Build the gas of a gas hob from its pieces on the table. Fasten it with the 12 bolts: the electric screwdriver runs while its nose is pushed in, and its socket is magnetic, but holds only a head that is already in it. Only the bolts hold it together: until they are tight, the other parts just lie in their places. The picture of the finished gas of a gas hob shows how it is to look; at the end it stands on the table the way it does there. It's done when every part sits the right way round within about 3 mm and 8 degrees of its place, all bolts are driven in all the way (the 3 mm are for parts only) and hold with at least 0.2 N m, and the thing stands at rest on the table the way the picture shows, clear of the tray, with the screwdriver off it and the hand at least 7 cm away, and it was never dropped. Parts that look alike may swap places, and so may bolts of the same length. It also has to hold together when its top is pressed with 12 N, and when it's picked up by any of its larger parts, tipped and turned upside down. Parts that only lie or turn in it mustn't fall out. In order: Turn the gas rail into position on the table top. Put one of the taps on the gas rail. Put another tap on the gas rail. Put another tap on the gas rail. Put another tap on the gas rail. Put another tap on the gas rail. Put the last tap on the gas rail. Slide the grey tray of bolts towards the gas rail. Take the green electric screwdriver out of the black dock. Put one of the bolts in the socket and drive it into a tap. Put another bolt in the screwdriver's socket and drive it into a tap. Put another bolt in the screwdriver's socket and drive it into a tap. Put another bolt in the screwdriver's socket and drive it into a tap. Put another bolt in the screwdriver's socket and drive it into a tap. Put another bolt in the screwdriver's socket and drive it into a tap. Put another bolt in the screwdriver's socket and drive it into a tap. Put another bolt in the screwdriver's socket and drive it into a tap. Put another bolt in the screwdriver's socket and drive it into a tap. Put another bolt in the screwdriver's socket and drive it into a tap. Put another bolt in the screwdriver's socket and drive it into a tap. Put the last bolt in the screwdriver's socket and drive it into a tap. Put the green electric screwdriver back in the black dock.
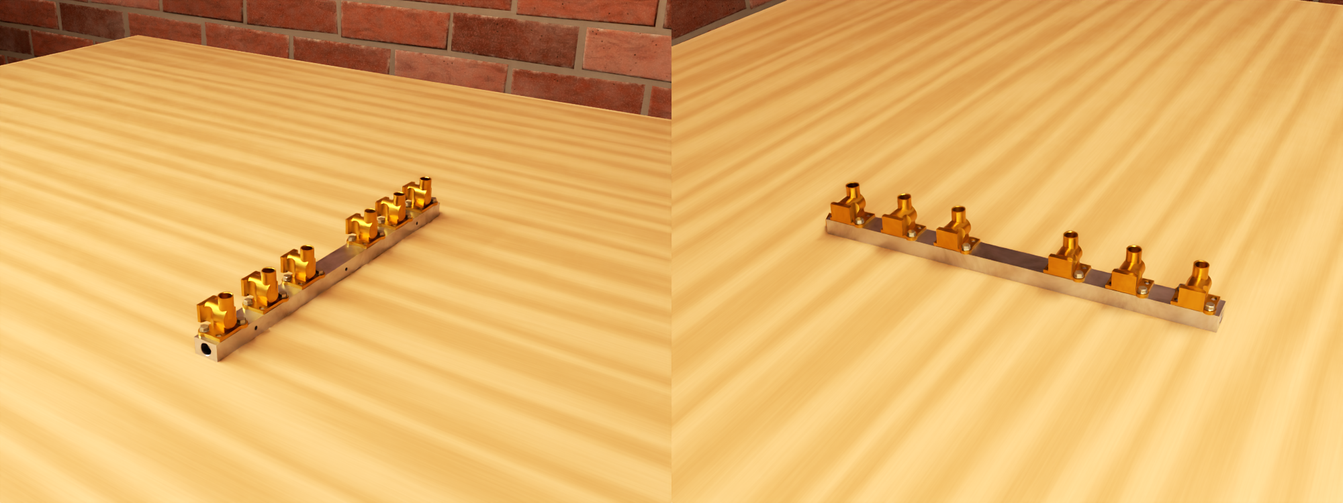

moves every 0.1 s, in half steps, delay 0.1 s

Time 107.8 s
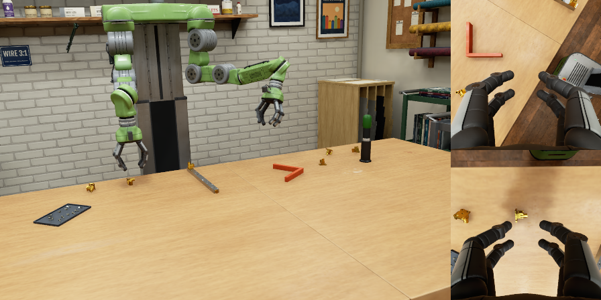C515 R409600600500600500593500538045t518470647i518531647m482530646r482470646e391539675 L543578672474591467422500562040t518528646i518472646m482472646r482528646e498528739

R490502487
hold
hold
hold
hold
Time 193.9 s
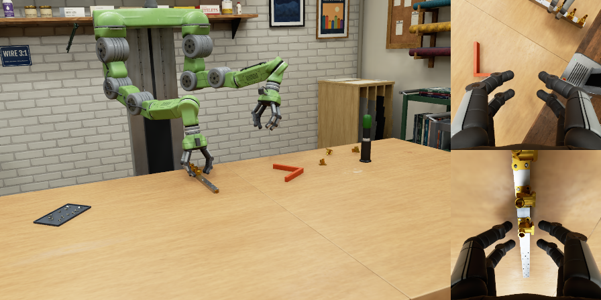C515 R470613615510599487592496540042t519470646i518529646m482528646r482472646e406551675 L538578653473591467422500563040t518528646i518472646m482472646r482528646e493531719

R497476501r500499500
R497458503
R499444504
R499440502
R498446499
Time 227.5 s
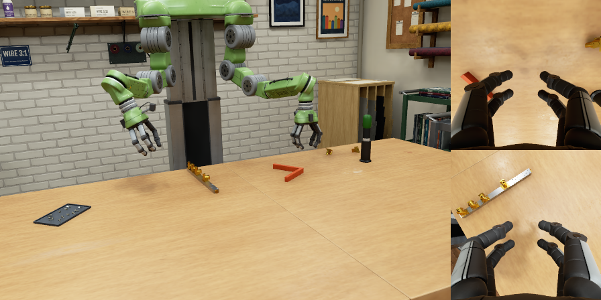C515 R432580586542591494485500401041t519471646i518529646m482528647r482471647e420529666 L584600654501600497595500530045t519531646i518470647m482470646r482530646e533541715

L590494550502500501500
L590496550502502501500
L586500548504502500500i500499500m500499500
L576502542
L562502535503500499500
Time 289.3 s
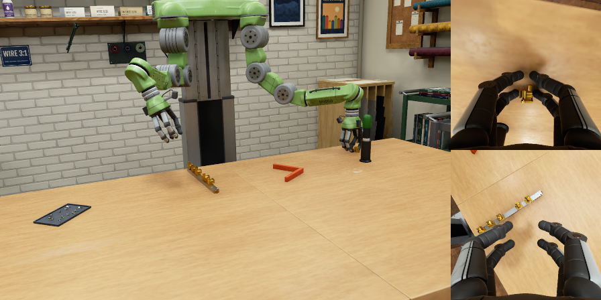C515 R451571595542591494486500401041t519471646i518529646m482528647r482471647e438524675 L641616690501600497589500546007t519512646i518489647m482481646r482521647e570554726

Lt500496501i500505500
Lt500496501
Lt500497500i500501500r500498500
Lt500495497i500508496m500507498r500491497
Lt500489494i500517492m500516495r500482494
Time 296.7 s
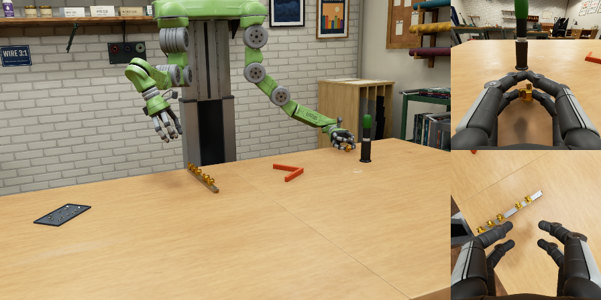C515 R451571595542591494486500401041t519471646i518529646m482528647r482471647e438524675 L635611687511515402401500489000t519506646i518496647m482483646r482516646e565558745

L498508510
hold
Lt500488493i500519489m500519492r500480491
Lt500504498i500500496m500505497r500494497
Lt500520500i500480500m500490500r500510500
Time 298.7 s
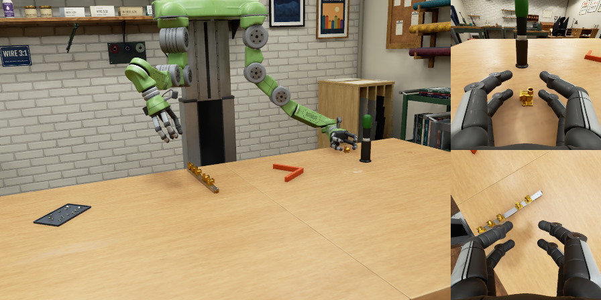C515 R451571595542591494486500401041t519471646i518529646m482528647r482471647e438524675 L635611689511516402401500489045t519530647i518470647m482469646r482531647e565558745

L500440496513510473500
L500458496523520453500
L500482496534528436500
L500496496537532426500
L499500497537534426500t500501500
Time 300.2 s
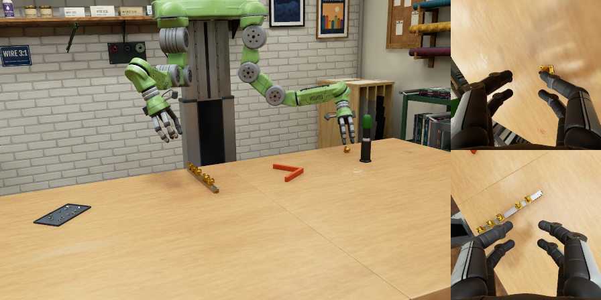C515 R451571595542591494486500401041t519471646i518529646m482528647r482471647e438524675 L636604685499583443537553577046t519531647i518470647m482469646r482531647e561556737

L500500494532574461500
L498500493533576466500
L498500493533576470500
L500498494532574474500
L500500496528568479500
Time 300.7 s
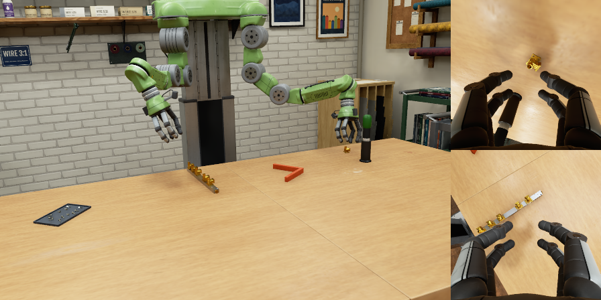C515 R451571595542591494486500401041t519471646i518529646m482528647r482471647e438524675 L636605684498595469587518546046t519531647i518470647m482469646r482531647e565555732

L500502496524556482500
L499502497518540488500
L498500499512526492500
L498498499506514496500
L498498499
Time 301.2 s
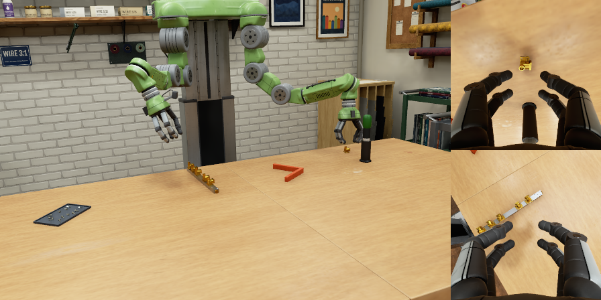C515 R451571595542591494486500401041t519471646i518529646m482528647r482471647e438523675 L636605683500599486600501509046t519531647i518470647m482469646r482531647e567554727

hold
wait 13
L499500502t500499500r500499500
L499512504
L497526503501498498500i500501500m500501500
L497538503r500499500
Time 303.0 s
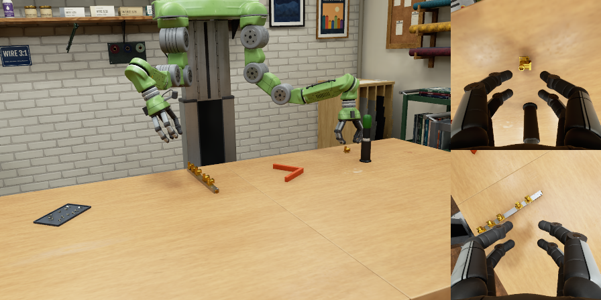C515 R451571595542591494486500401041t519471646i518529646m482528647r482471647e438523675 L636606683500599486600501509045t519530647i518470647m482469646r482531647e567554727

L497538503500496500500
L499532504
L499522504
L499510502
hold
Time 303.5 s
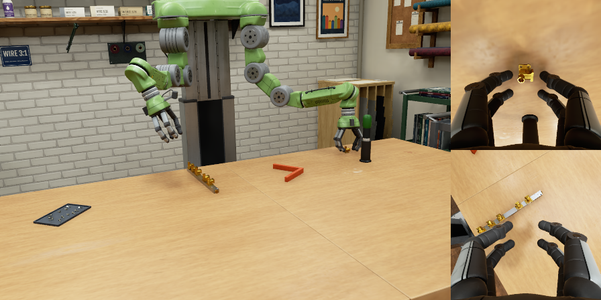C515 R451571595542591494486500401041t519471646i518529646m482528647r482471647e438523675 L636616684501599486599501511044t519530647i518470647m482470646r482530647e566557728

hold
L497500501t500497500i500503500m500502500r500497500
Lt500492500i500508500m500507500r500492500
Lt500488500i500512500m500512500r500488500
Lt500489500i500511500m500511500r500489500
Lt500495500i500506500m500505500r500494500
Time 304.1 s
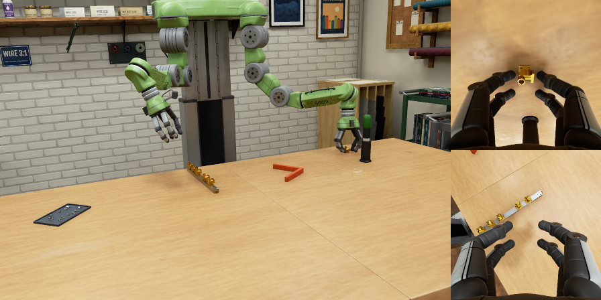C515 R451571595542591494486500401041t519471646i518529646m482528647r482471647e438523675 L635616684501599486599501511026t519521647i518479647m482478646r482521647e566557728

Lt500499500i500504500m500505500r500496500
Lt500494498i500509497m500507498r500492497
Lt500487495i500518492m500516494r500484493
Lt500481492i500525488m500521490r500478489
Li500523489m500516492r500484492
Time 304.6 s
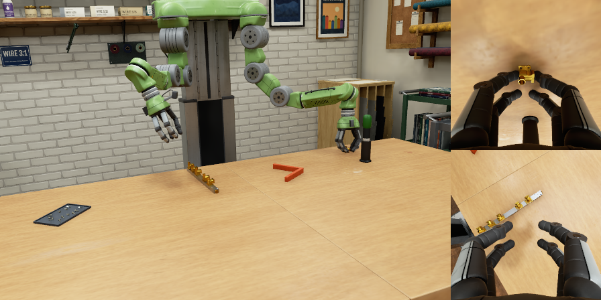C515 R451571595542591494486500401041t519471646i518529646m482528647r482471647e438524675 L635616684501599486599501511019t519518647i518483646m482488644r482510644e566557728

Lt500481492i500524490m500512495r500488495
Lm500512495
hold
Li500525489m500512494
hold
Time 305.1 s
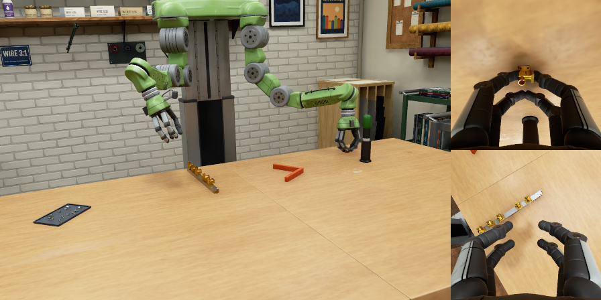C515 R451571595542591494486500401041t519471646i518529646m482528647r482471647e438523675 L635616684501599486599501511017t519516646i518483646m482494643r482505642e566557728

hold
L499492502
L502480501
L502464501
L499448502
L495438502
L496438500
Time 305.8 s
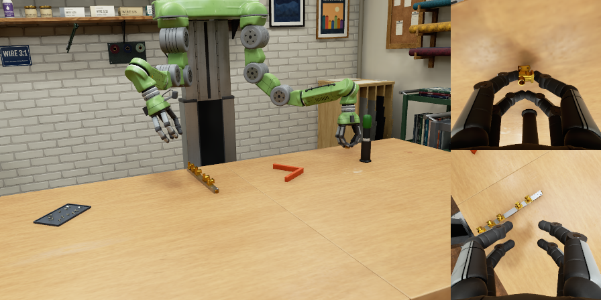C515 R451571595542591494486500401041t519471646i518529646m482528647r482471647e438523675 L636609684501599486599500511017t519516646i518483646m482494643r482505642e566555728

L497448501
L500462500
L499476502
L499488502
hold
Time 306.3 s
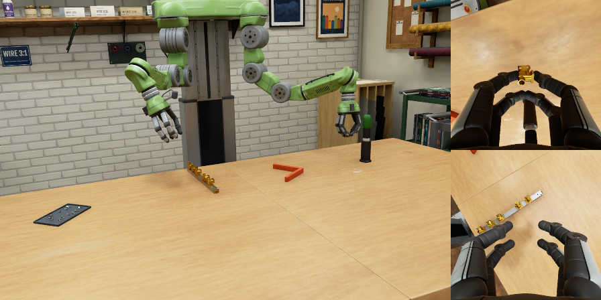C515 R451571595542591494486500401041t519471646i518529646m482528647r482471647e438523675 L635598684501599486599500511017t519516646i518483646m482494643r482505642e567552727

hold
hold
hold
B500495500
B501484500
B501471501
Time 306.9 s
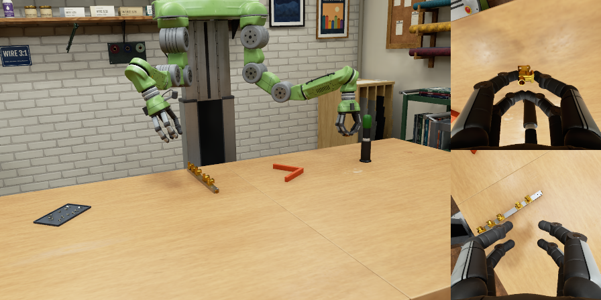C515 R450571595541591494486500401041t519471646i518529646m482528647r482471647e436524674 L635598684501599486599501511017t519516646i518483646m482494643r482505642e565552726

B501459501
B501449501
B502442501
B502439501
B502440501
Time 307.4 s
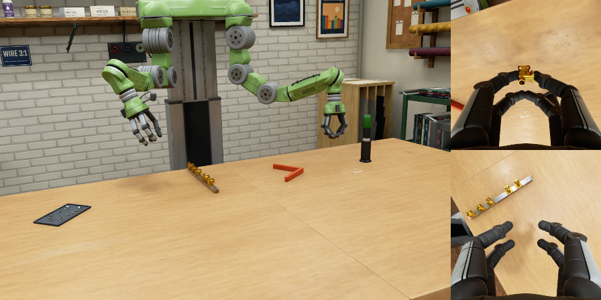C515 R430572586542591494486500401041t519471646i518529646m482528647r482471647e417524665 L614597675501599486599500511017t519516646i518483646m482494643r482505642e546552718

B502444501
B502450500
B501459500
B501471500
B501484501
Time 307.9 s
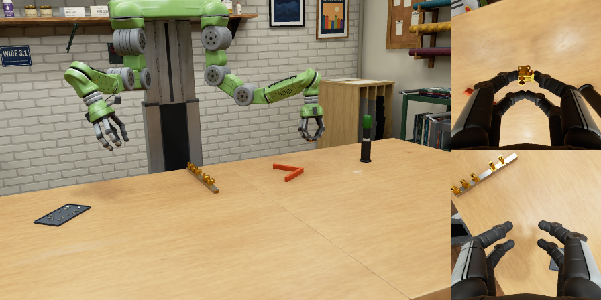C515 R403572574542590494486500401041t519471646i518529646m482528647r482471647e390523654 L587597664501599487599500511017t519516646i518483646m482494643r482505642e519552707

hold
hold
hold
hold
hold
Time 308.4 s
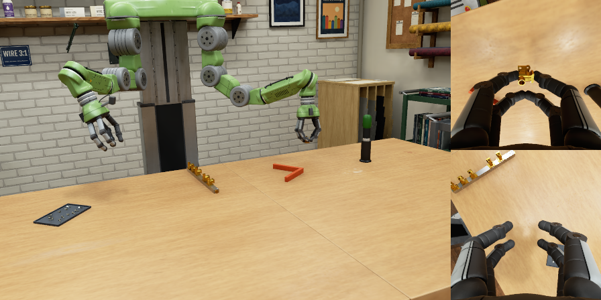C515 R403571574542591494486500401041t519471646i518529646m482528647r482471647e389523653 L586598664501599486599501512017t519516646i518483646m482494643r482505642e517552706

hold
hold
hold
hold
hold
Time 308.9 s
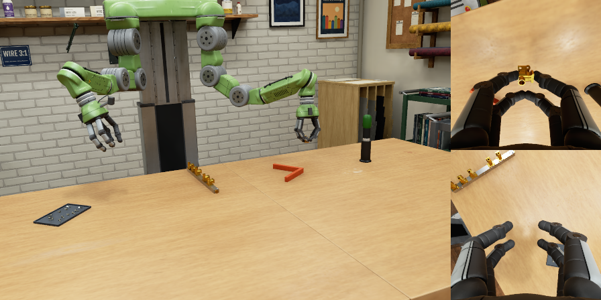C515 R402572573542591494486500401041t519471646i518529646m482528647r482471647e389524653 L586597663501599486599500511017t519516646i518483646m482494643r482505642e517552706

hold
L493498495
L481498484500498500500
L464498466500496500500
L444500446500496500500
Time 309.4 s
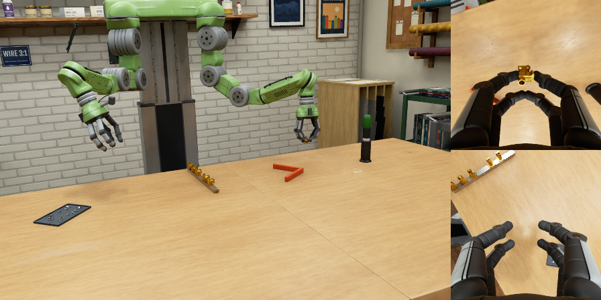C515 R402571573542591494486500401041t519471646i518529646m482528647r482471647e389523653 L584597662501599486599501512017t519516646i518483646m482494643r482505642e516552706

L430500431500494500500
L424500427500494500500
L426500427500494500500
L427498428497492501500
L426500427497492501500
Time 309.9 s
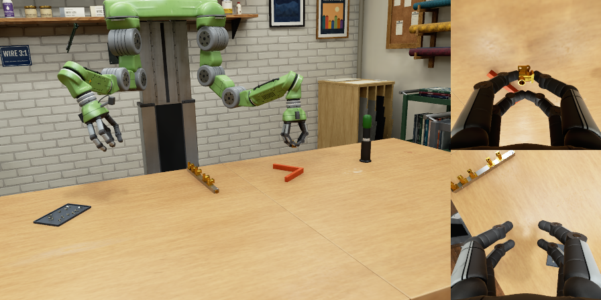C515 R402571573542591494486500401041t519471646i518529646m482528647r482471647e389523653 L567598644503599487599500517017t519516646i518483646m482494643r482505642e508552702

L423502424499494502500
L421504423499494502500
L421502423499494502500
L422500426497494501500
L424500427497494501500
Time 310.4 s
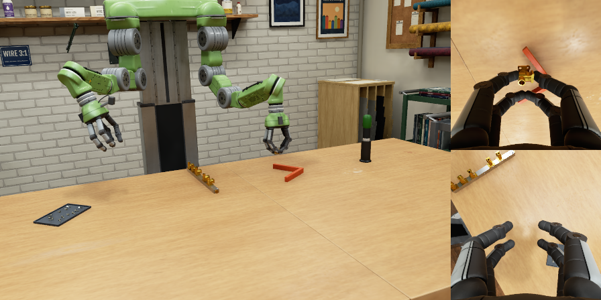C515 R402571573542591494486500401041t519471646i518529646m482528647r482471647e389523653 L545598622503599487597500524017t519516646i518483646m482494643r482505642e502551694

L423502424500492500500
L421504421500492500500
L419506423497494501500
L422506426497494501500
L424504427497494501500
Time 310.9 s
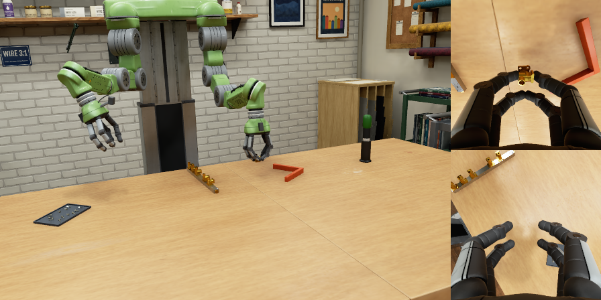C515 R402572573542591494486500401041t519471646i518529646m482528647r482471647e389524653 L524600602504599487595500531017t519516646i518483646m482494643r482505642e498547682

L424504427497492501500
L424506427499492502500i501524490e478480437
Re499500497 L424504425500494500500i501524490
L424500425498494499500i501525490
L427494424497494501500i501525489
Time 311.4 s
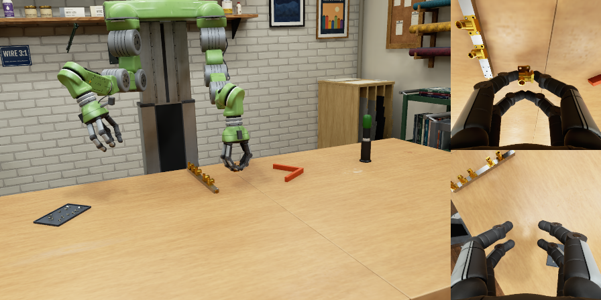C515 R402571573542591494486500401041t519471646i518529646m482528647r482471647e389523653 L504602581505599489593500537017t519516646i518483646m482494643r482505642e491539664

L434504433497494501500i501525489
L452516449497496501500i501525489
L471530471i501525489
L491530490i501525489
L502524501i501525489
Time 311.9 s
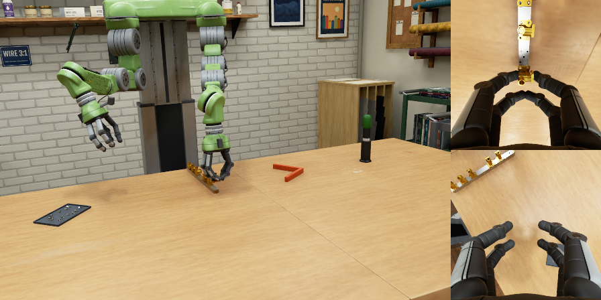C515 R402572573542591494486500401041t519471646i518529646m482528647r482471647e389523653 L491606568505599489591500540017t519516646i518483647m482494643r482505642e487530652

Li501525489
L503502503i501525489
Li501525489
Li501525489
Li501525489
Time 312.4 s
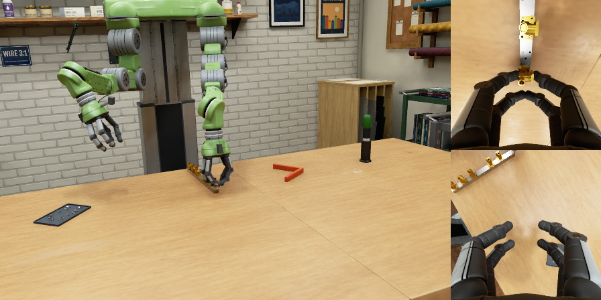C515 R402571573542591494486500401041t519471646i518529646m482528647r482471647e389523653 L491609567505599488592501540017t519516646i518483647m482494643r482505642e487530651

Li501525489
Li501525489
Li501525489
Li501525489
Li501525489
Li501525489
Li501525489
Li501525489
Li501525489
Li501525489
Li501525489
Li501525489
Li501525489
L500498504i501525489
L497502514499500497500i501525489
L493506523500502494500i501525489
L493510529501502492500i501525489
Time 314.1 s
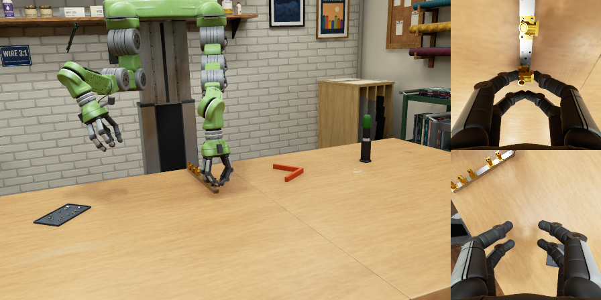C515 R402572573542591494486500401041t519471646i518529646m482528647r482471647e389523653 L491609568505599487592500540017t519516646i518483647m482494643r482505642e486531652

L495508524500502494500i501525489
L498512516500502496500i501525489
L499510508i501525489
L500510504i501525489
L500508504i501525489
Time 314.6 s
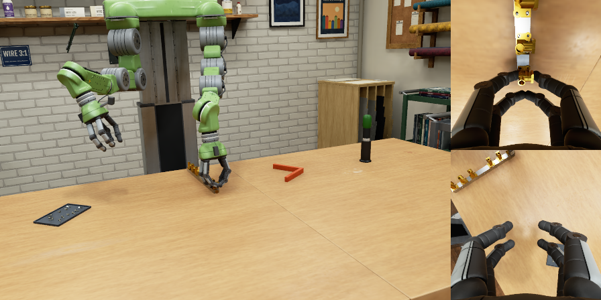C515 R402572573542591494486500401041t519471646i518529646m482528647r482471647e389523653 L489612572510599487592496539017t519516646i518483646m482494643r482505642e484536657

Li501525489
L502508505i501524489
Li501524489
Li501523490
Li501523490
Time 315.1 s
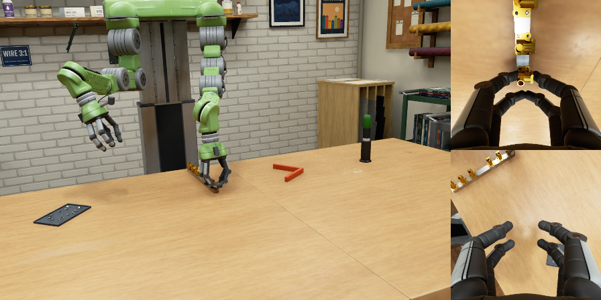C515 R402571573542591494486500401041t519471646i518529646m482528647r482471647e389523653 L489613572510599487592496539015t519515646i518484646m482494643r482505642e485536657

Li501523490
Li501524490
Li501524490
Li501524490
Li501524490
Li501524490
Li501524490
Li501524490
Li501524490
Li501524490
Li501524490
Li501524490
Li501524489
Li501524489
Li501524489
Li501524489
Li501524489
Li501524489
L500506504i501524489
L500500504i501524489
L500494506497500501500i501524489
L500496506497498503500i501524489
